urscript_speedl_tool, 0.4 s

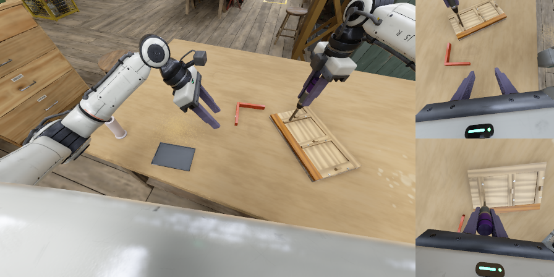R 354 376 420, 2 100 0, 3 0 -100, 29. L 27 384 340, 57 82 -3, -6 1 -100, 60. Base. Camera 520, 0 84 55, 100 0 0

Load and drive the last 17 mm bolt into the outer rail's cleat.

speedl(in_tool([0.000, 0.000, 0.001, 0.00, 0.00, 0.00]), a=5) # right
rq_move(255) # right
speedl(in_tool([0.000, 0.000, 0.000, 0.00, 0.00, 0.00]), a=5) # left
rq_move(136) # left
set_base([0.000, 0.000, 0.000])
